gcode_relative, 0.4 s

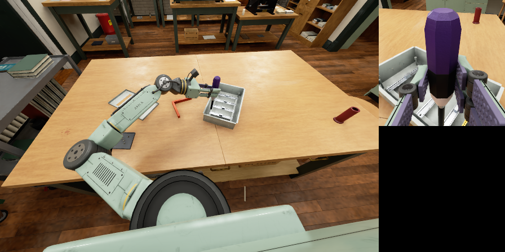R 709 -196 935, 11 -95 -29, -99 -12 1, 30. Base. Head -8 54. Camera 229 -10 1328, 58 -8 -81, -14 -99 0

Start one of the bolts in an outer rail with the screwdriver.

G91 G1 X0.5 Y0.8 Z-7.7 A0.0 B0.0 C0.0 S0.0
